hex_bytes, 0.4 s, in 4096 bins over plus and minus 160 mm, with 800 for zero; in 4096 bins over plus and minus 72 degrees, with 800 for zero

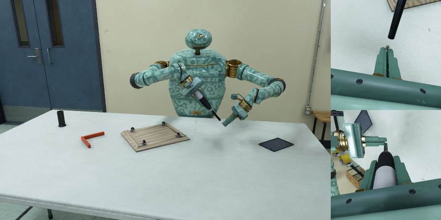R 191 360 1256, 65 76 -6, -75 62 -20, 31. L 305 480 1245, -69 72 5, 8 0 100, 2. Base. Camera 578, -1 30 95, 100 2 0

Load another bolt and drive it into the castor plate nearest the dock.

7FD80187B800800800FE1800800800800800800FFF800800800
